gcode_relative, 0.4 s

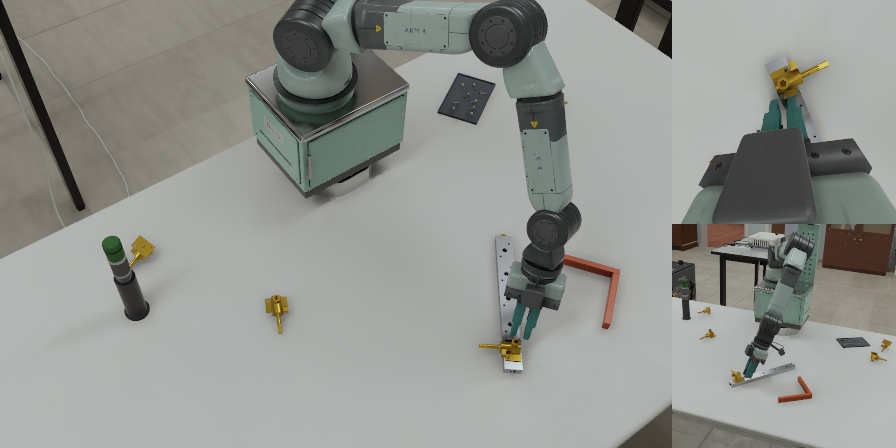R 565 35 44, 22 -30 -93, -81 -59 0, 12. Camera 962 -648 1276, -50 35 -79, 57 82 0

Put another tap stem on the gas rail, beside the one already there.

G91 G1 X-3.6 Y5.9 Z14.9 A0.0 B0.0 C0.0 S38.4
